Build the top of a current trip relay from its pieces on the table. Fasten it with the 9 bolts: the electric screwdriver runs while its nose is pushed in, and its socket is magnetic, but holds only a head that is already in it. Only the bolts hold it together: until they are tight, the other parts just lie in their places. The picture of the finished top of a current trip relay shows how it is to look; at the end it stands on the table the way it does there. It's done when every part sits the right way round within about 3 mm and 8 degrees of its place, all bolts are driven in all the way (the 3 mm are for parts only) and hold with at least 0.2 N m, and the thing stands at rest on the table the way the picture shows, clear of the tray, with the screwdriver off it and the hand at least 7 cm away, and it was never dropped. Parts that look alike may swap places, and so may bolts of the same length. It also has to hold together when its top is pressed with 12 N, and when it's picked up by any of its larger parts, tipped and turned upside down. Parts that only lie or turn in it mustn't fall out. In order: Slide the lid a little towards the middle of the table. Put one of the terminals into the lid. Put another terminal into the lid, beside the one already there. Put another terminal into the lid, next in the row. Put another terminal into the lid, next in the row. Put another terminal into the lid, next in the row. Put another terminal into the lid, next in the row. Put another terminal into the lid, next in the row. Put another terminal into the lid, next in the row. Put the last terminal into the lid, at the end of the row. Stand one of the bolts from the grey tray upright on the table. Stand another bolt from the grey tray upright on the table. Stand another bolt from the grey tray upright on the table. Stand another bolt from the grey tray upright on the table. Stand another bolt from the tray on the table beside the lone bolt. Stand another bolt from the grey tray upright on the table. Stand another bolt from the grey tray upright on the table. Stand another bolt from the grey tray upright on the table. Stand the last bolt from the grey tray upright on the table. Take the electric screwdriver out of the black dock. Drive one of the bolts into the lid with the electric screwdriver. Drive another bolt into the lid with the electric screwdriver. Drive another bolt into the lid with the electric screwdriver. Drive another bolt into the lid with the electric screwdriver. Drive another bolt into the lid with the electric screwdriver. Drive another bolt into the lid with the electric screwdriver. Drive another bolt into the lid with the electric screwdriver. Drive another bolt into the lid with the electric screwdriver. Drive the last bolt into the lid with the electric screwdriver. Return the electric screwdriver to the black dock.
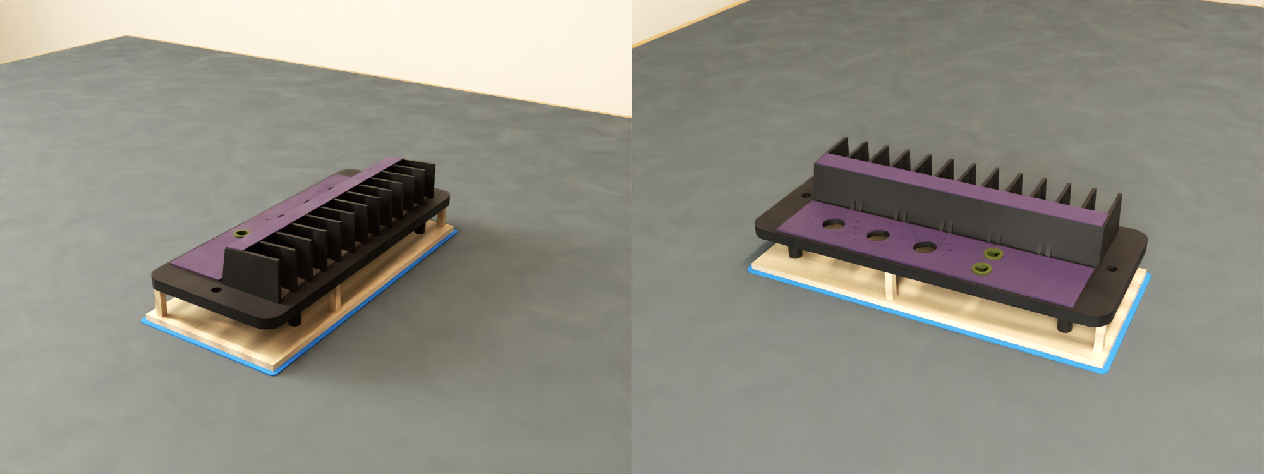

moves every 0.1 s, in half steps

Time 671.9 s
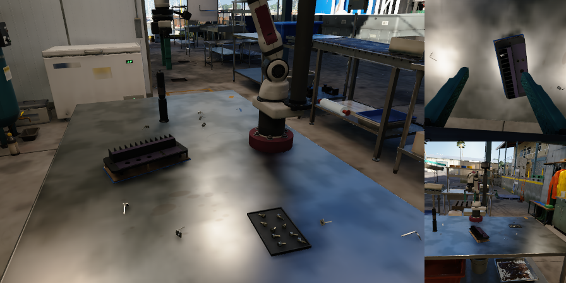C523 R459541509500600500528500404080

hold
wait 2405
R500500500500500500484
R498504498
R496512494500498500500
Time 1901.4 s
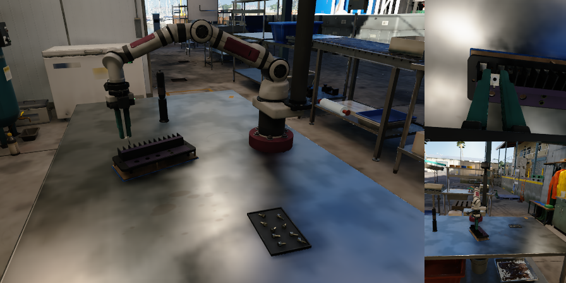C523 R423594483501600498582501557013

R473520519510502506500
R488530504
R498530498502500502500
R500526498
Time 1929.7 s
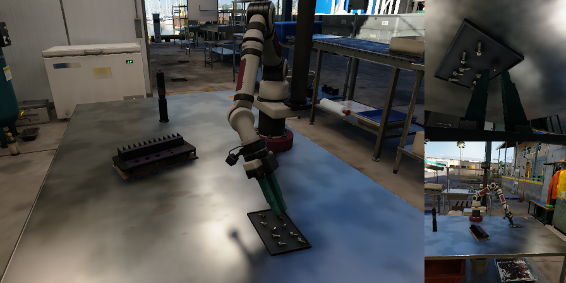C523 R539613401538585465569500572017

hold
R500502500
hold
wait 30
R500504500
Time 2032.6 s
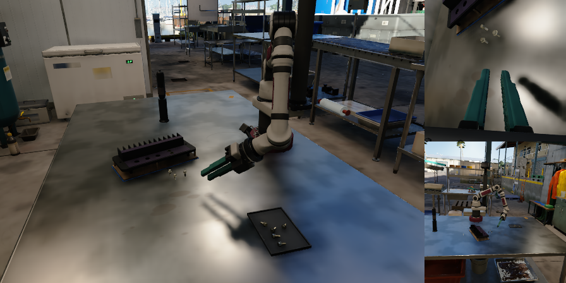C523 R493609438425560527566570527017

R517500481474524509500
R515500481474526509500
R513500481474526509500
R515500481474526509500
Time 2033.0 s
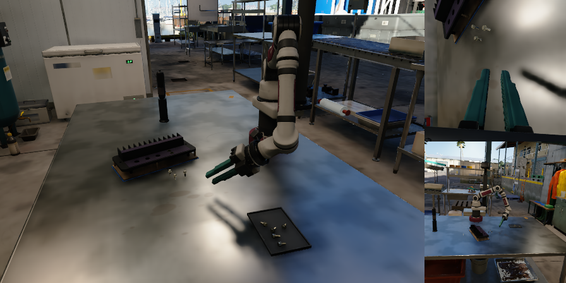C523 R496609435426560530564577503017

R515500479474524507500
R517500481474526507500
R517498481474526507500
R517498479474526507500
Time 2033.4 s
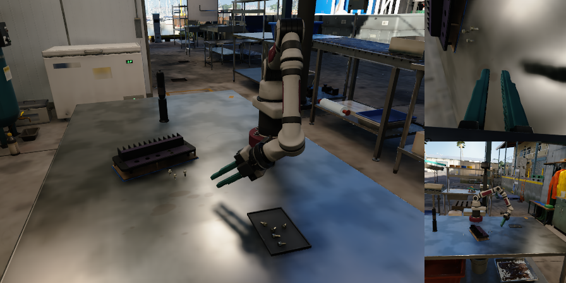C523 R500609430428562533556579473017

R517500479474526507500
R515500479474528507500
R515500479476528507500
R517500479476526507500
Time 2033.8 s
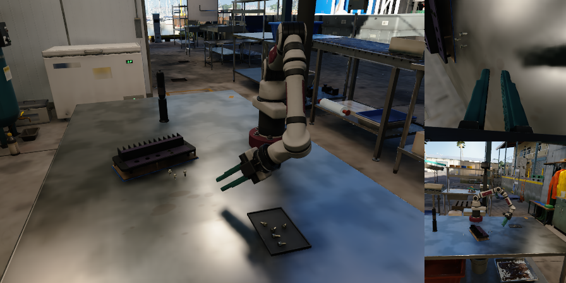C523 R503608425432564535543574448017

R517500479474526507500
R515500479474528507500
R517500479476528507500
R517500477476526505500
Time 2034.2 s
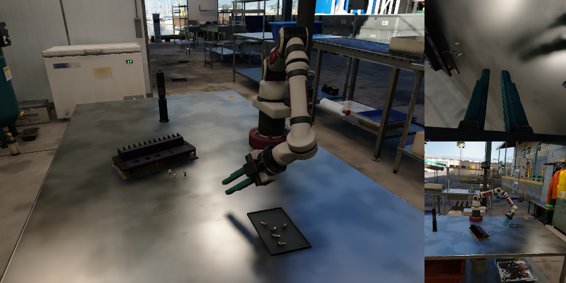C523 R506608421435567537528566430017

R515500477476528505500
R515500479476528505500
R517498479476528505500
R517498477476528503500
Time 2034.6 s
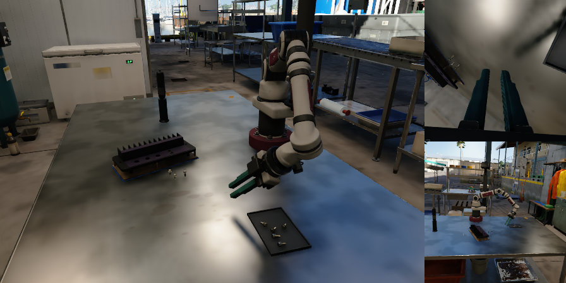C523 R510608416441571538507551414017

R517500479478530503500
R517502479478530503500
R517502479478530503500
R517500477478530503500
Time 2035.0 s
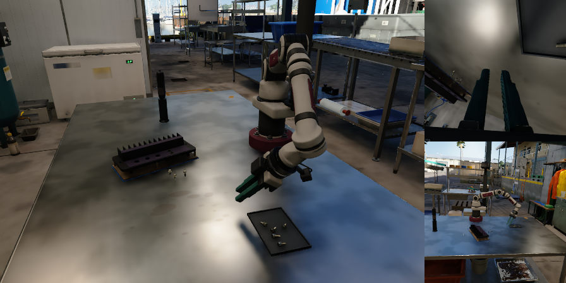C523 R514608412447575538488538408017

R517500477478530503500
R517500477478530503500
R517500477480532501500
R517502475480532501500
